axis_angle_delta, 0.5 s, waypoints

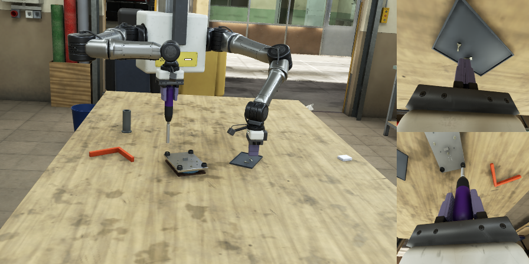R 476 -168 265, 0 1 -100, -4 -100 -1, 32. L 575 167 44, 1 3 -100, -94 35 0, 0. Base. Camera 1943 -690 633, -87 39 -31, 39 92 6

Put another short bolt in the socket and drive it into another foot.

right position: 0.0 0.0 0.1; gripper: 0.0
left position: 1.2 -0.5 0.4; rotation: 0.94 -0.34 -0.04 11.4; gripper: 1.3
base: 0.0 0.0 0.0
